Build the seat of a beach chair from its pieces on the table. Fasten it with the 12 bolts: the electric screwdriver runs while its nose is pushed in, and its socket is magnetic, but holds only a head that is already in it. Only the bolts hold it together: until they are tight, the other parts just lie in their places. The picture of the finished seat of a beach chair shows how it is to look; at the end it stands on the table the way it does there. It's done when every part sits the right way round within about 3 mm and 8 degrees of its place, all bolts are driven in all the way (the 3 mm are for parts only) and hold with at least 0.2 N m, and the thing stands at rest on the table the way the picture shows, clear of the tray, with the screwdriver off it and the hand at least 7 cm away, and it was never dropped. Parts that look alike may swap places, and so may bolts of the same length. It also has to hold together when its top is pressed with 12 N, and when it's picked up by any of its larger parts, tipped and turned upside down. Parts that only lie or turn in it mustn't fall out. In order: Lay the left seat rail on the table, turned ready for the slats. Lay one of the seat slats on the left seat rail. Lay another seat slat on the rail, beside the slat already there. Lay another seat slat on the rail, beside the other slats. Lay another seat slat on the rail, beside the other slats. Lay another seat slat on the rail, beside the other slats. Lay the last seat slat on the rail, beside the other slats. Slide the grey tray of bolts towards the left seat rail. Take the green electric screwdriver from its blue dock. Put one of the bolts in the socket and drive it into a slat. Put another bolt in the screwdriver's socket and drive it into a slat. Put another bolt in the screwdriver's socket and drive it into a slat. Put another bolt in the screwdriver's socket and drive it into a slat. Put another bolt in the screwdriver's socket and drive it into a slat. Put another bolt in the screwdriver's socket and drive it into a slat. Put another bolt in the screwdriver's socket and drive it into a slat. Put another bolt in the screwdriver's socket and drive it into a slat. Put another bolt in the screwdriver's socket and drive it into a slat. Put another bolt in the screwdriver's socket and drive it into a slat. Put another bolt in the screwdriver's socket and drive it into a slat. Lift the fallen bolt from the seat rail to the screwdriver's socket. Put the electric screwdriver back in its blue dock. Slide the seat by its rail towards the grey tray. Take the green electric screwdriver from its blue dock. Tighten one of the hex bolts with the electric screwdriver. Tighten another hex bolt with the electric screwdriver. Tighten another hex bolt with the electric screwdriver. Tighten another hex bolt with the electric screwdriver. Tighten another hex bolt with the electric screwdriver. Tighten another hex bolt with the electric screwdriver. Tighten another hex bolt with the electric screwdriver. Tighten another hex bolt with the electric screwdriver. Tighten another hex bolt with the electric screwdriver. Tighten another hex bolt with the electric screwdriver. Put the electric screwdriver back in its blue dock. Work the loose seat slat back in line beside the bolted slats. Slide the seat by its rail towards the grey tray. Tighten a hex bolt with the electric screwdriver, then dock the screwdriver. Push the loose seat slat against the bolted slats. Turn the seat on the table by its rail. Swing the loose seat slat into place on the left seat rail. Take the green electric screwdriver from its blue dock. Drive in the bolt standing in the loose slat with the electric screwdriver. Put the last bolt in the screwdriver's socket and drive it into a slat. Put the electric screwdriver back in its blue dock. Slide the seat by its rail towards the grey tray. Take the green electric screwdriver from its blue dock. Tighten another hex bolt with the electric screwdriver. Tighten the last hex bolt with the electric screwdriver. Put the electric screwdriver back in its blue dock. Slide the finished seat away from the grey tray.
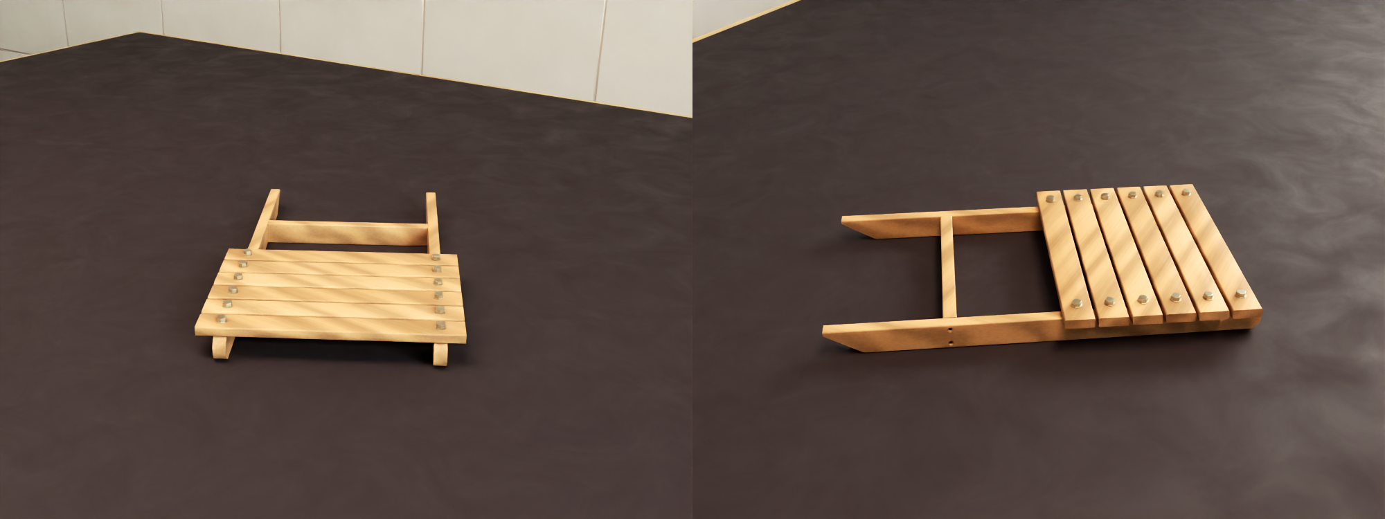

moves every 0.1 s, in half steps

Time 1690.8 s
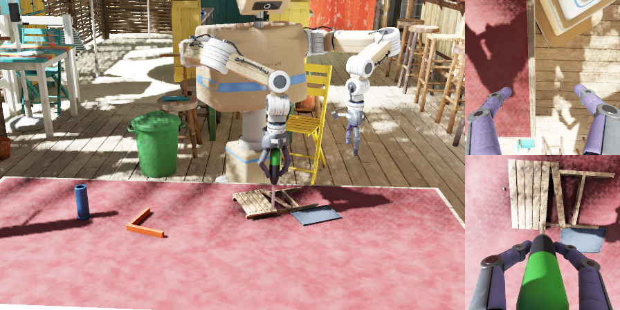C522 R537671627500600499594501534028t500477645i500522646e490576638 L616673694500600500499500600100t500558646i500442647e648579729

hold
hold
hold
hold
hold
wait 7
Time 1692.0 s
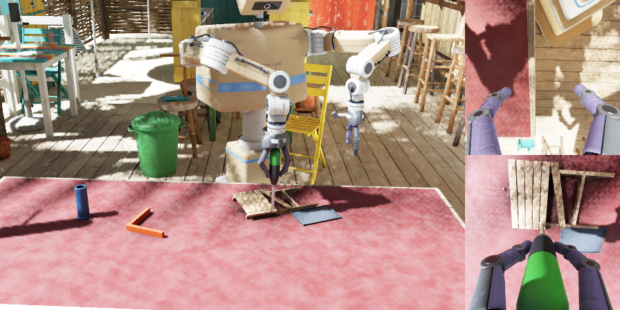C522 R537671627500600499594501534028t500477645i500522646e490576638 L616673694500600500499500600100t500558646i500442647e648579729

hold
hold
hold
hold
hold
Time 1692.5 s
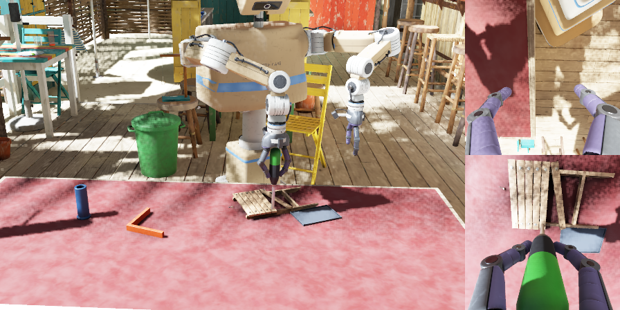C522 R537671627500600499594501534028t500477645i500522646e490576638 L616673694500600500499500600100t500558646i500442647e648579729

hold
hold
hold
hold
hold
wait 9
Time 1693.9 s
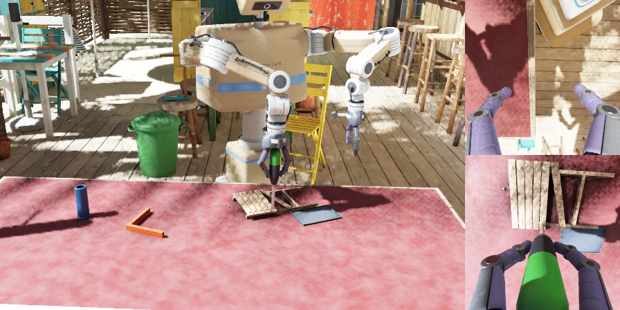C522 R537671627500600499594501534028t500477645i500522646e490576638 L616673694500600500499500600100t500558646i500442647e648579729

hold
hold
hold
hold
hold
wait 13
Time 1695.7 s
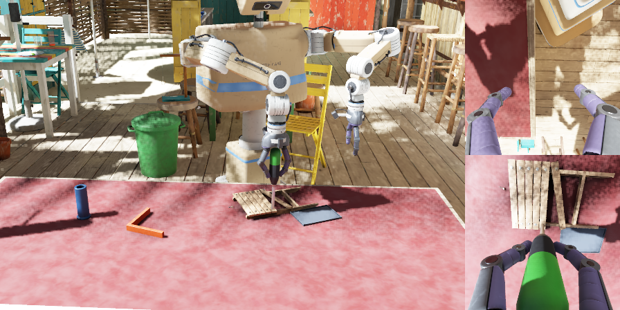C522 R537671627500600499594501534028t500477645i500522646e490576638 L616673694500600500499500600100t500558646i500442647e648579729

hold
hold
hold
hold
hold
hold
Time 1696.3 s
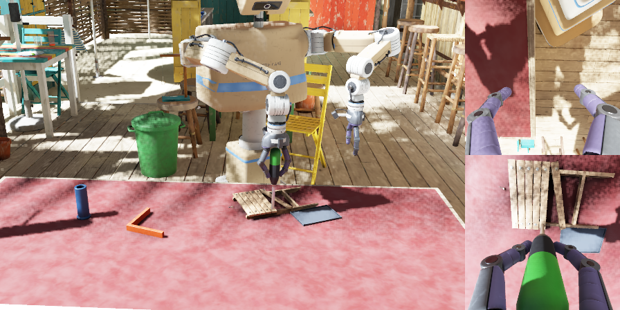C522 R537671627500600499594501534028t500477645i500522646e490576638 L616673694500600500499500600100t500558646i500442647e648579729

hold
hold
hold
hold
hold
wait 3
